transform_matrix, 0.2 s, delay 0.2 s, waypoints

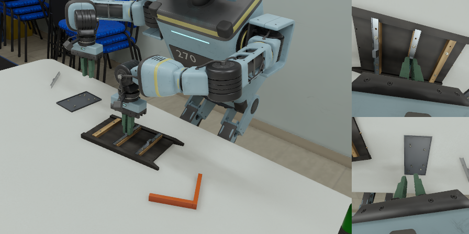R 394 -302 881, -1 0 -100, 27 -96 0, 19. L 473 -2 797, 1 0 -100, 17 -99 0, 7. Base. Camera 1208 744 1461, -69 -52 -50, -63 77 8
right matrix: 0.961 0.275 -0.007 0.394 0.275 -0.961 0.001 -0.302 -0.007 -0.003 -1.000 0.881; gripper: 0.019
left matrix: 0.986 0.165 0.015 0.473 0.165 -0.986 0.002 -0.002 0.015 0.001 -1.000 0.797; gripper: 0.007
base: 0.000 0.000 0.000

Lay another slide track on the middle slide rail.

right matrix: 0.961 0.275 -0.007 0.394 0.275 -0.961 0.000 -0.302 -0.007 -0.002 -1.000 0.882
left matrix: 0.982 0.191 0.006 0.473 0.191 -0.982 0.002 -0.001 0.006 -0.001 -1.000 0.796; gripper: 0.006
